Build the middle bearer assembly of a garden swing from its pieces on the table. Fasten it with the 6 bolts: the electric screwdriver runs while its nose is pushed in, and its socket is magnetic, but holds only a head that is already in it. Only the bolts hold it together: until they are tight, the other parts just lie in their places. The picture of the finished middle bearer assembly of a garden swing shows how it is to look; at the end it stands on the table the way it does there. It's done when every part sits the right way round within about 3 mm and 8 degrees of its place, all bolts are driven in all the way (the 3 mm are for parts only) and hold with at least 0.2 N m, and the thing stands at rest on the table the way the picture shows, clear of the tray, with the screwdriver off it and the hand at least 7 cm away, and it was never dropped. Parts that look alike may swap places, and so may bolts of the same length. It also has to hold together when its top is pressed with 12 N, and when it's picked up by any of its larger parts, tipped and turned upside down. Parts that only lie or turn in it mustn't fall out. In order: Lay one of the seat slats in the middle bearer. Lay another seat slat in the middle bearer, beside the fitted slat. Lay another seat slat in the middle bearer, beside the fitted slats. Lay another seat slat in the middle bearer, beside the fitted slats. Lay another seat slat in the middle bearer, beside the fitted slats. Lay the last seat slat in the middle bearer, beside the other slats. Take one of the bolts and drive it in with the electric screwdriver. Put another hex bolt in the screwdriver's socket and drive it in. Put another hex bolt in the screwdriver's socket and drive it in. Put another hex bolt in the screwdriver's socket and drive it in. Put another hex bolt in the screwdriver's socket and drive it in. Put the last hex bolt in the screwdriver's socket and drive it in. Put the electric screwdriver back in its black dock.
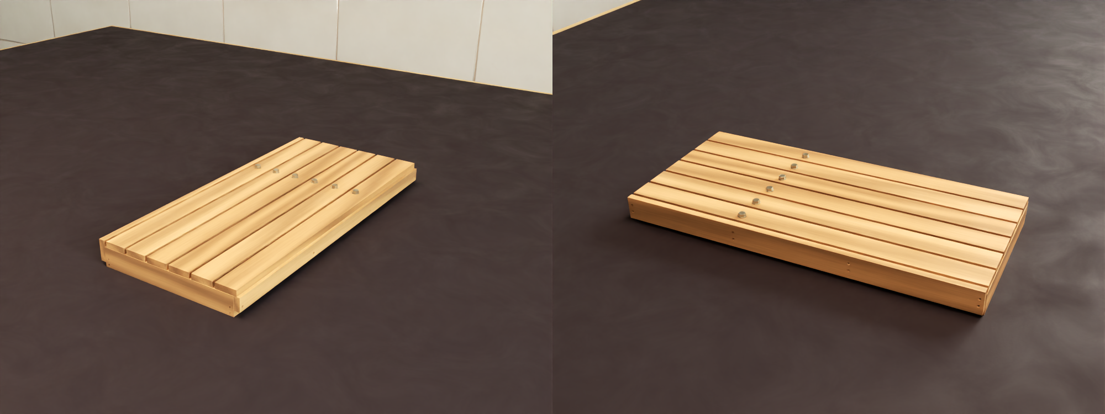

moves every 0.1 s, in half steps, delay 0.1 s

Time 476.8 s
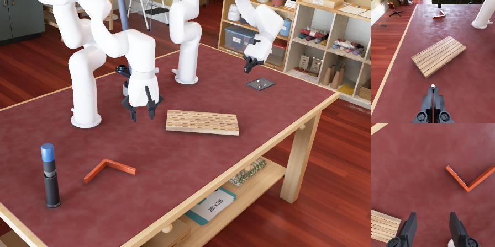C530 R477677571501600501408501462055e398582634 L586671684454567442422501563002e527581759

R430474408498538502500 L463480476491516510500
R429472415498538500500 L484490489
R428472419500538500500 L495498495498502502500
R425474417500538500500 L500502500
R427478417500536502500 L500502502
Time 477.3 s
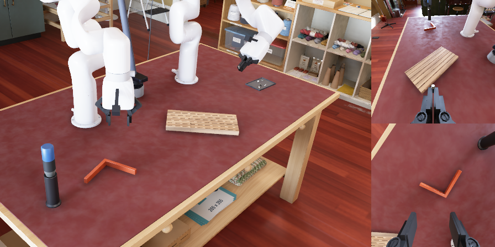C530 R458669547501600500400501497055e401582634 L577667678442559444430500572002e528581757

R426478419500538502500
R426474421498538500500
R427474425500536500500
R424472422500538500500
R425474427500536500500
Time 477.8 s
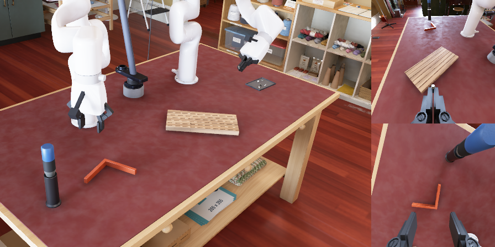C530 R439663526501600500405501530055e408581628 L577667679443559444430500571002e528581757

R421478428498538502500
R419480428500538500500
R430482431500534500500
R432490436500530500500
R447502452498524500500e535518454
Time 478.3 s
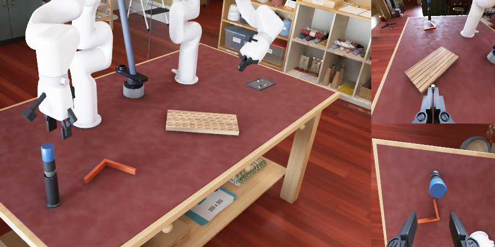C530 R420658508501600500419501559055e418583615 L577667679443559444430500571002e528581757

R467518473500514500500
R484522489498506500500
R495516497
hold
hold
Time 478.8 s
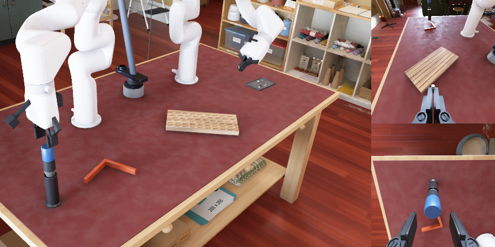C530 R414661503501600500425501566055e424586608 L577667679443559444430500571002e528581757

hold
hold
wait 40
R500508500
R500520500
R500538502
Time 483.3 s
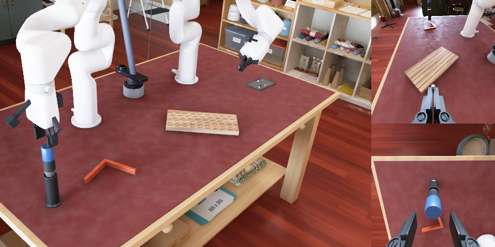C530 R414662503501600499425501566055e424586609 L577667679443559444430500571002e528581757

R500554502
R498556500
R498550498
R498538498500500500500
R498532500
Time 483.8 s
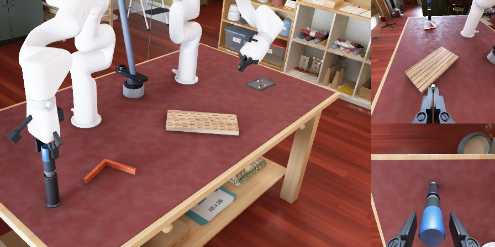C530 R413674503501600500425501566055e425587606 L577667679443559444430500571002e528581757

R500520500
hold
hold
R500500500500500500460
R500500500500500500460
